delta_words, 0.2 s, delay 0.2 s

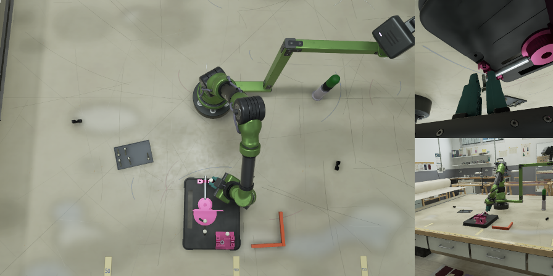R 36 1290 63, -43 86 26, -50 0 -86, 14. Camera 1364, 1 98 18, 100 -1 0

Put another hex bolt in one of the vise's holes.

R right 1 down 1 near 2 tipnear 1 tipleft 1 close 14
